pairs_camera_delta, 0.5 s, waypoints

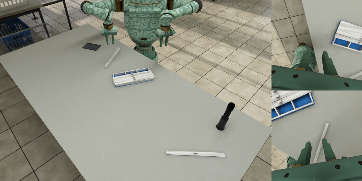R -192 -361 1433, 1 72 70, -99 12 -11, 30. L 206 -341 1406, 1 71 70, -95 23 -22, 30. Base. Camera 965, -1 -72 -70

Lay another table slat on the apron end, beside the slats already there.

R: position x=+0 y=+0 z=+0 | L: position x=+0 y=-1 z=+0 | base forward=+48 left=+66 turn_left=-9.3
